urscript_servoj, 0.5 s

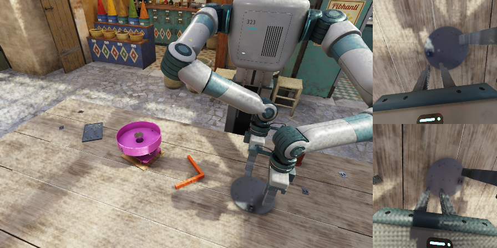R joints 83 5 -115 103 -117 70 18, 519 59 67, 22 -1 -98, 98 0 22, 31. L joints 68 27 -87 88 -109 83 -28, 629 132 70, -1 1 -100, -100 0 1, 32. Torso joints 774. Base. Camera 1129 0 698, -77 -26 -59, -33 94 2
servoj([1.4463, 0.0844, -2.0131, 1.8008, -2.0463, 1.2285, 0.3131]) # right
rq_move(193) # right
servoj([1.1936, 0.4757, -1.5138, 1.5369, -1.9080, 1.4477, -0.4972]) # left
rq_move(191) # left
set_torso([0.774])
set_base([0.000, 0.000, 0.0000])

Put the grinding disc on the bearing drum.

servoj([1.3848, -0.0054, -2.0394, 1.7605, -2.1456, 1.2576, 0.4072]) # right
servoj([1.1698, 0.3691, -1.5274, 1.4125, -1.9379, 1.4108, -0.5056]) # left
set_base([0.000, 0.000, 0.0001])
